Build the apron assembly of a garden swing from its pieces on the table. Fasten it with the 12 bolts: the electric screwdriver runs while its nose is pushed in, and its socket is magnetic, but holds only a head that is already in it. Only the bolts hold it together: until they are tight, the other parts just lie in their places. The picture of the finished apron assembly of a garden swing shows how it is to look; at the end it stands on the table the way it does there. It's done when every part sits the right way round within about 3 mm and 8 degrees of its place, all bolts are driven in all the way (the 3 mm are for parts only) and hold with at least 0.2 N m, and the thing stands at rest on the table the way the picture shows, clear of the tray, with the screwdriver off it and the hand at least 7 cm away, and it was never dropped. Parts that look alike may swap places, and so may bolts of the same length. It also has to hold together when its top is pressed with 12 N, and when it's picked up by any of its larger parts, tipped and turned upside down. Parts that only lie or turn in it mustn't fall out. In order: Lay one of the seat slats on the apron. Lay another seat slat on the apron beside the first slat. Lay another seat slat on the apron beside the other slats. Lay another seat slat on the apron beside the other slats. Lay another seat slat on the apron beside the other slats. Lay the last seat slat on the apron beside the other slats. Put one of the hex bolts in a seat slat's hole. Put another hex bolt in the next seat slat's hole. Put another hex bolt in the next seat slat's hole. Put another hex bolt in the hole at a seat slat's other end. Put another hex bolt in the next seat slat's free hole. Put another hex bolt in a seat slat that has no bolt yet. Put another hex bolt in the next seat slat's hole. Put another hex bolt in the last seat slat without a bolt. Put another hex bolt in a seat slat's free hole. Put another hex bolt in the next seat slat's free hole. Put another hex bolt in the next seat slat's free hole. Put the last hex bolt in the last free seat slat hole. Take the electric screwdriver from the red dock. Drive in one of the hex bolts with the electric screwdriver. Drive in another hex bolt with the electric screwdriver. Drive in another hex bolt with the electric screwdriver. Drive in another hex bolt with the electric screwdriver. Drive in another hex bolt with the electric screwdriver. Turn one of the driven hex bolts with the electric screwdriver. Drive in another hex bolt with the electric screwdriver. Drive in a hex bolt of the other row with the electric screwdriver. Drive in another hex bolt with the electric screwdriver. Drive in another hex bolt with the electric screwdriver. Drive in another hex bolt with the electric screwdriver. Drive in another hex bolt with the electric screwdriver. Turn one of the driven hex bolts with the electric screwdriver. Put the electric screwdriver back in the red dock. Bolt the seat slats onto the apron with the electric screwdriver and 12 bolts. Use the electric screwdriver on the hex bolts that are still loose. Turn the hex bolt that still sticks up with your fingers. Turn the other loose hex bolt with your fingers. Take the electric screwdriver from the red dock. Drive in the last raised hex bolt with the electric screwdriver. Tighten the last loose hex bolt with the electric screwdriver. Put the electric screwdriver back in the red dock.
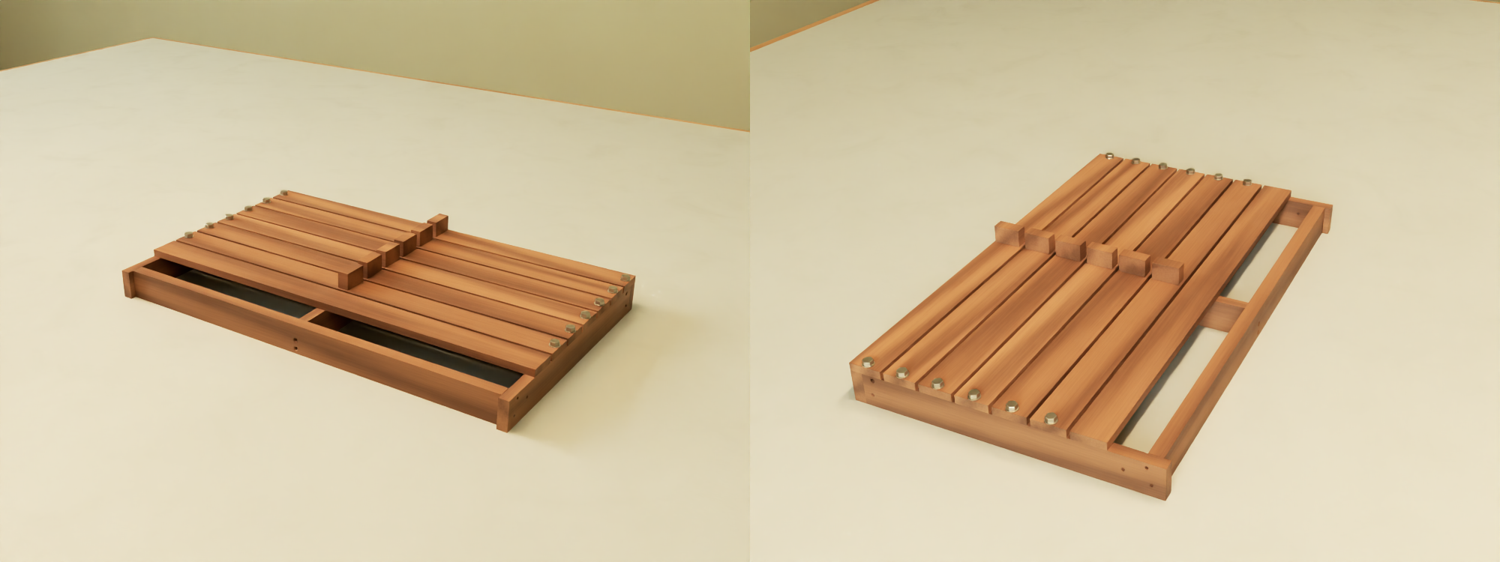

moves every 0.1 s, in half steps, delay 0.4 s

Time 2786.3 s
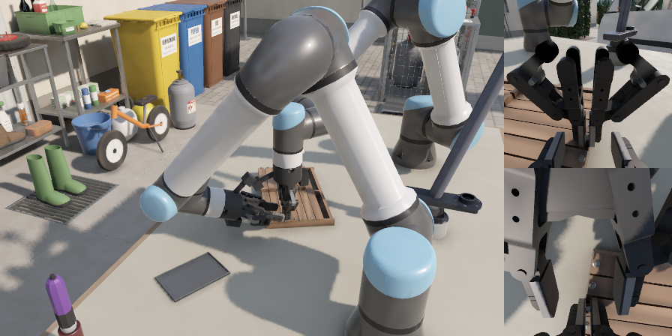C528 R521663488501600500477500597004 L515659487590534525527500404046

hold
hold
hold
hold
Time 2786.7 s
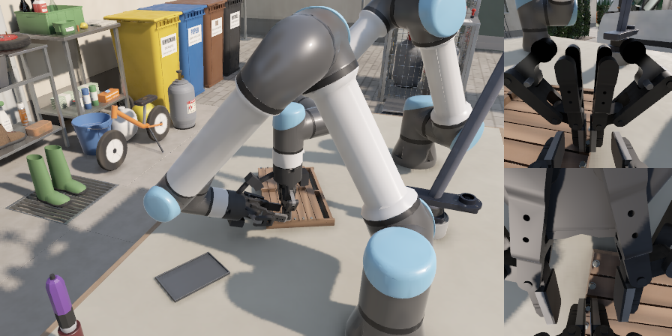C528 R521663488500600500477500597004 L517660487591534525526500404046

hold
hold
hold
hold
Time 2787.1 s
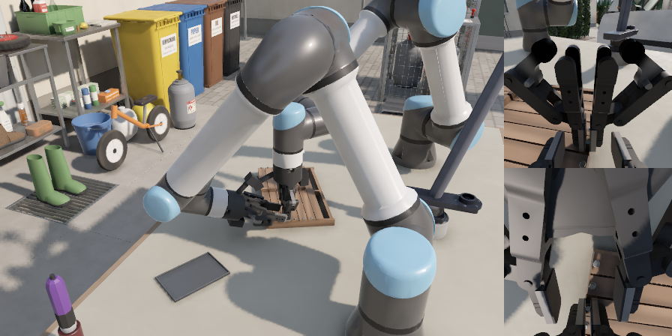C528 R521663488501600500477500597004 L517659487591534525527500404046

hold
hold
hold
hold
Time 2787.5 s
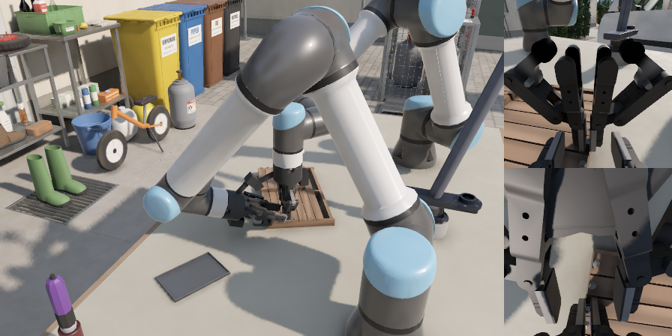C528 R521663488501600500477500597004 L516659487591534525527500404046

hold
hold
hold
hold
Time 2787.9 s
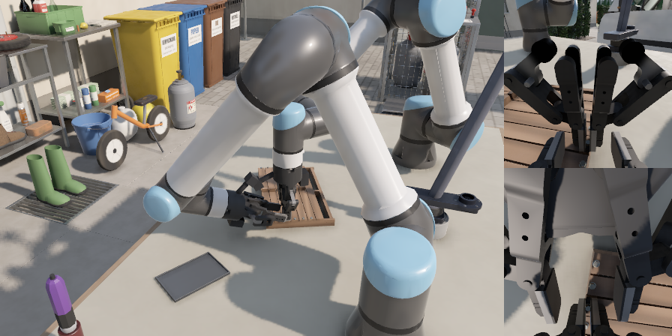C528 R521663488501600500477500597004 L516659487591534525527500404046

hold
hold
hold
hold
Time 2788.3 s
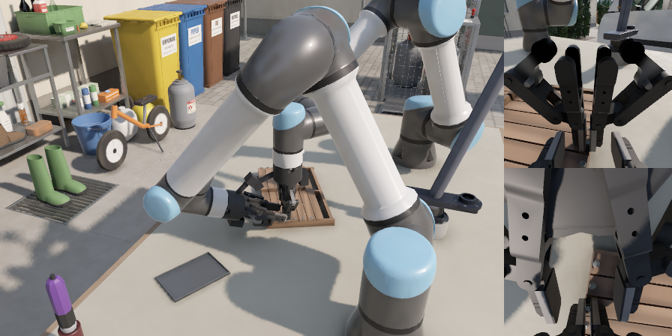C528 R521663488501600500477500597004 L516659487591534525527500404046

hold
hold
hold
hold
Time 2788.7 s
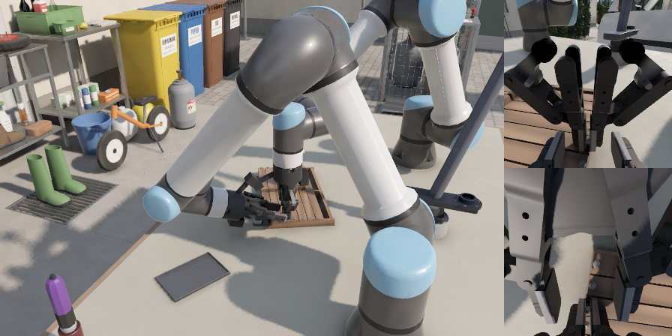C528 R521663488501600500477500597004 L516659487591534525527500404046

hold
hold
hold
hold
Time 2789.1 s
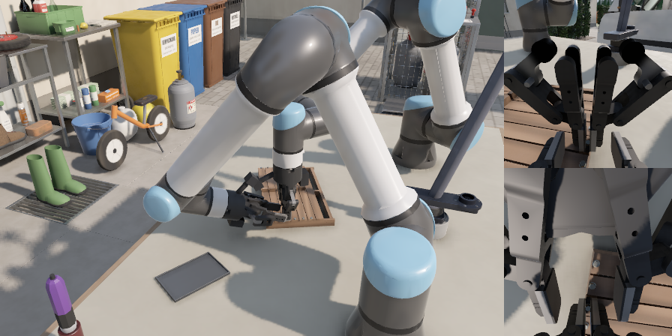C528 R521663488501600500477500597004 L516659487591534525527500404046

hold
hold
hold
hold
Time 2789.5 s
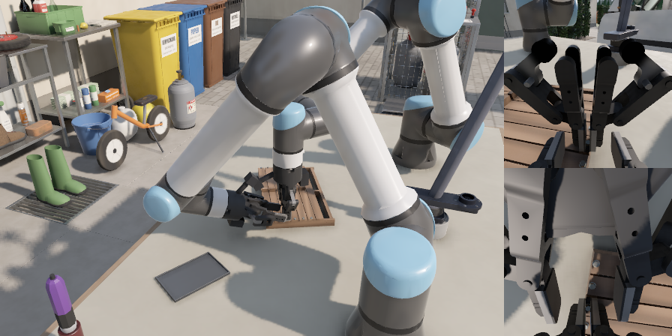C528 R521663488501600500477500597004 L516659487591534525527500404046

hold
hold
hold
hold
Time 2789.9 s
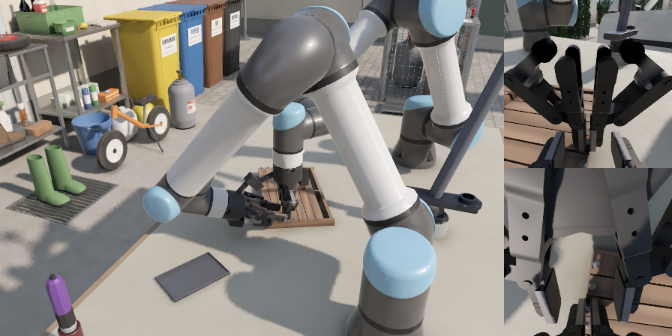C528 R521663488500600500477500597004 L516659487591534525527500404046

hold
hold
hold
hold
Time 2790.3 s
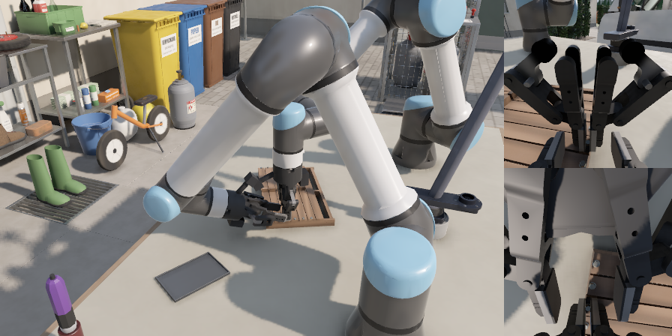C528 R521663488501600500477500597004 L516659487591534525527500404046

hold
hold
hold
hold
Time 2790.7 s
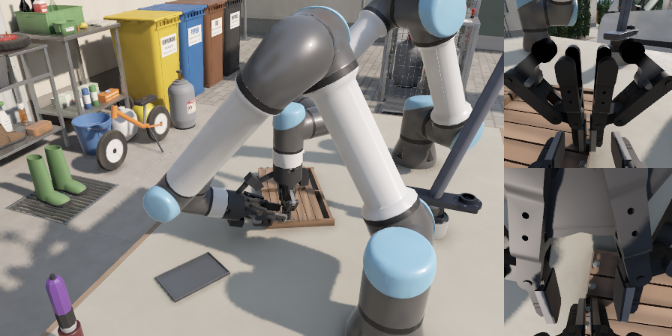C528 R521663488500600500477500597004 L516659487591534525527500404046

hold
hold
hold
hold
hold
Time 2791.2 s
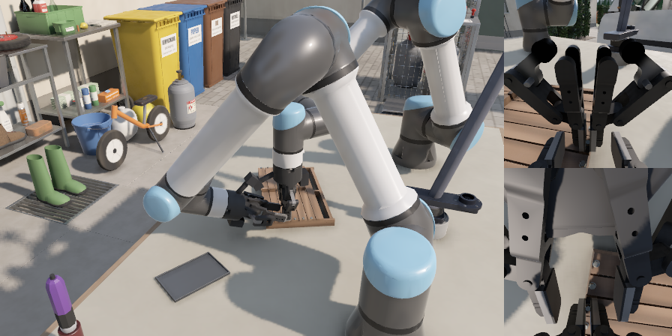C528 R521663488501600500477500597004 L516659487591534525527500404046

hold
hold
hold
hold
hold
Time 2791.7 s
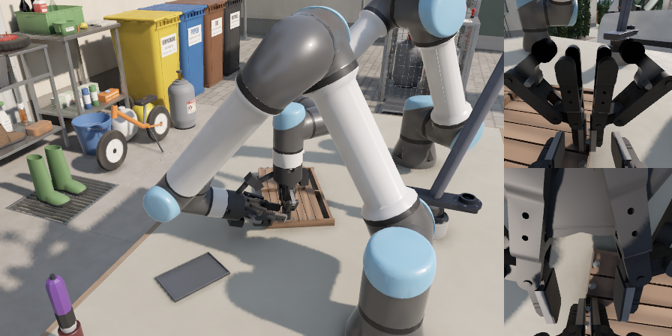C528 R521663488500600500477500597004 L516659487591534525527500404046

hold
hold
hold
hold
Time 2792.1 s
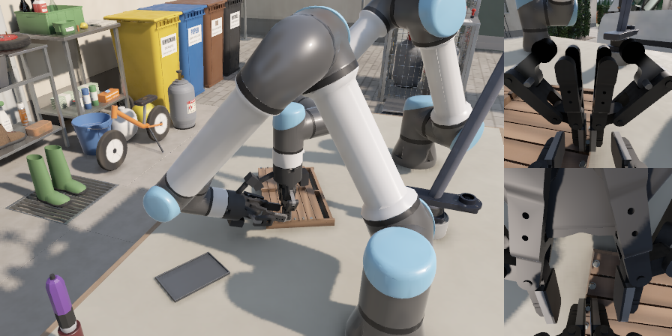C528 R521663488500600500477500597004 L516659487591534525527500404046

hold
hold
hold
hold
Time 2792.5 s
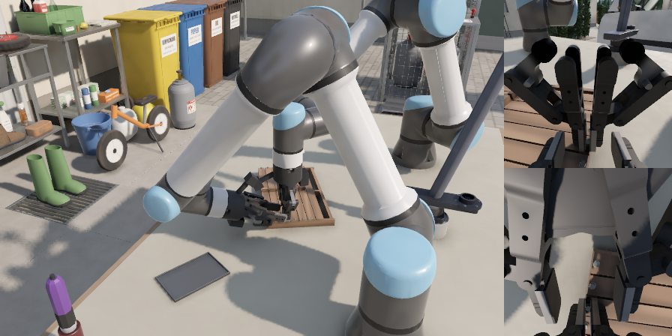C528 R521663488500600500477500597004 L516659487591534525527500404046

hold
hold
hold
hold
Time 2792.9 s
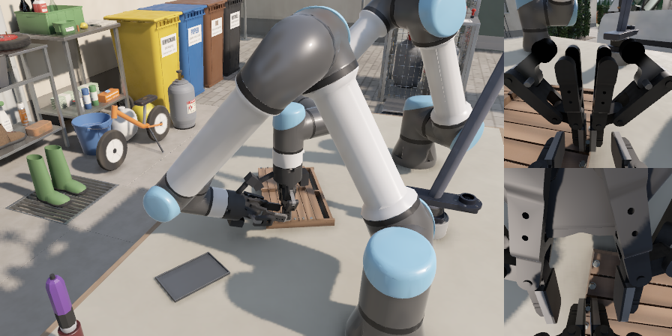C528 R521663488500600500477500597004 L516659487591534525527500404046

hold
hold
hold
hold
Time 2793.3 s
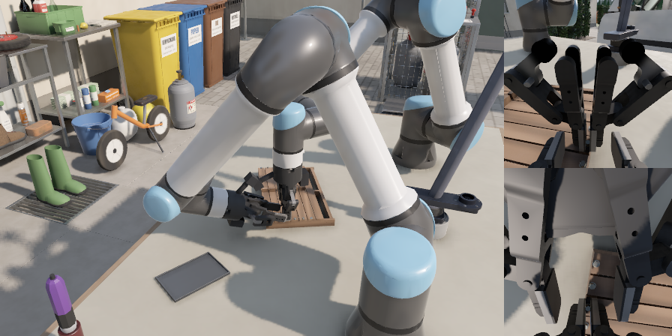C528 R521663488500600500477500597004 L516659487591534525527500404046

hold
hold
hold
hold
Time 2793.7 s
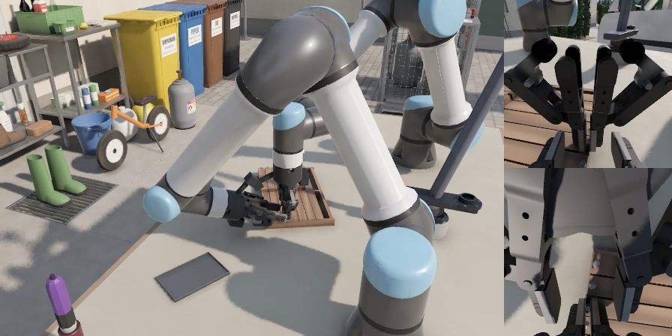C528 R521663488500600500477500597004 L516659487591534525527500404046

hold
hold
hold
hold
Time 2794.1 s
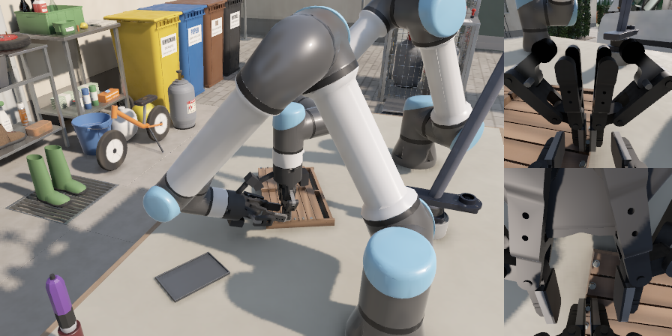C528 R521663488500600500477500597004 L516659487591534525527500404046

hold
hold
hold
hold
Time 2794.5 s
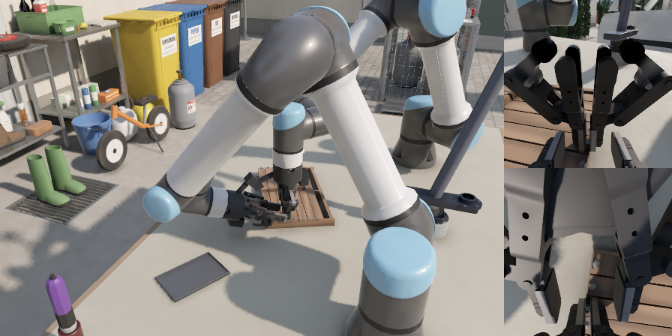C528 R521663488500600500477500597004 L516659487591534525527500404046

hold
hold
hold
hold
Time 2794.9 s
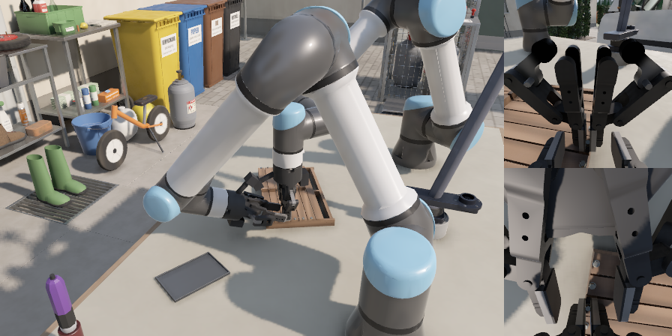C528 R521663488500600500477500597004 L516659487591534525527500404046

hold
hold
hold
hold
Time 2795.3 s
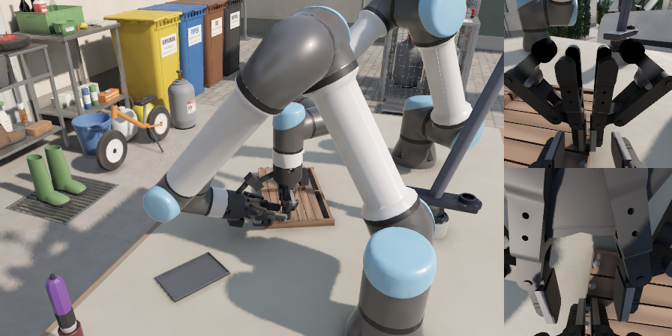C528 R521663488500600500477500597004 L516659487591534525527500404046

hold
hold
hold
hold
hold
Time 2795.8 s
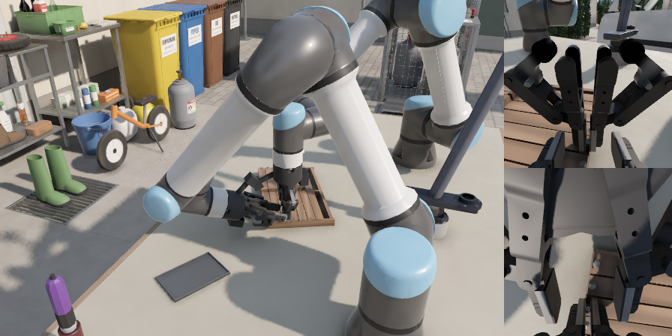C528 R521663488500600500477500597004 L516659487591534525527500404046

hold
hold
hold
hold
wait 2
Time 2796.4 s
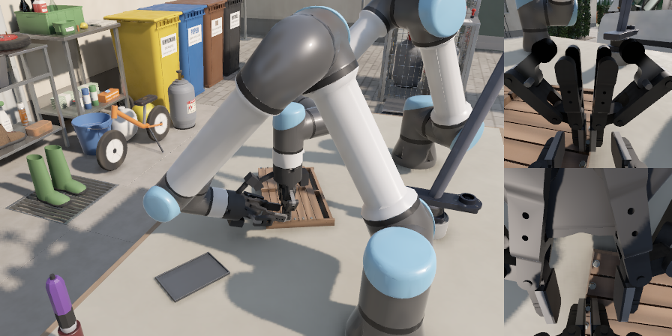C528 R521663488500600500477500597004 L516659487591534525527500404046

hold
hold
hold
hold
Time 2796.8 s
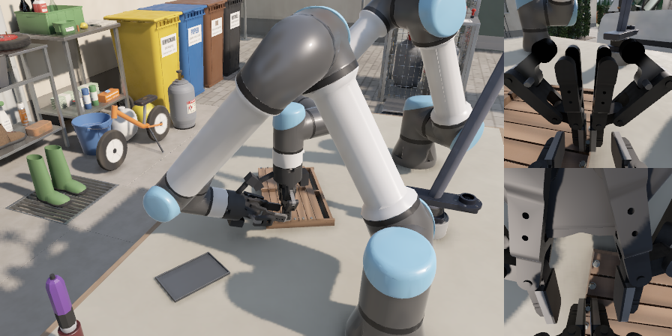C528 R521663488500600500477500597004 L516659487591534525527500404046

hold
hold
hold
hold
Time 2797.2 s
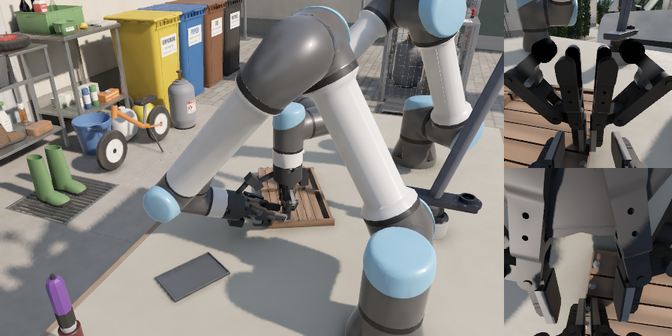C528 R521663488500600500477500597004 L516659487591534525527500404046

hold
hold
hold
hold
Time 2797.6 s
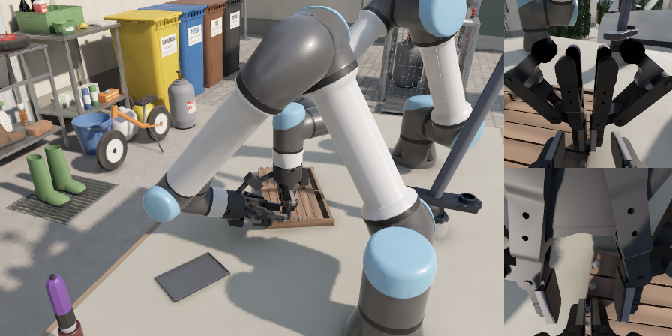C528 R521663488500600500477500597004 L516659487591534525527500404046

hold
hold
hold
hold
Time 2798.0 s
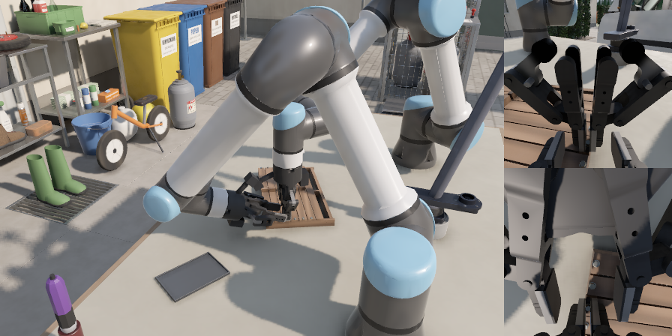C528 R521663488500600500477500597004 L516659487591534525527500404046

hold
hold
hold
hold
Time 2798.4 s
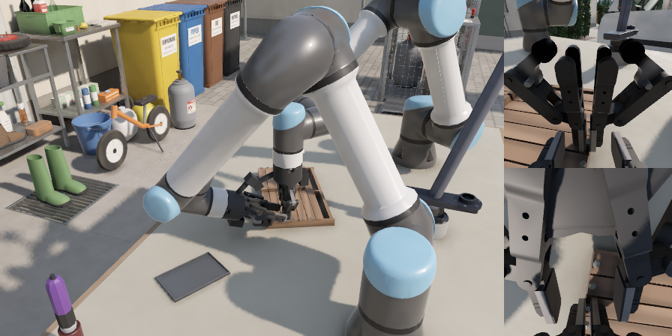C528 R521663488500600500477500597004 L516659487591534525527500404046

hold
hold
hold
hold
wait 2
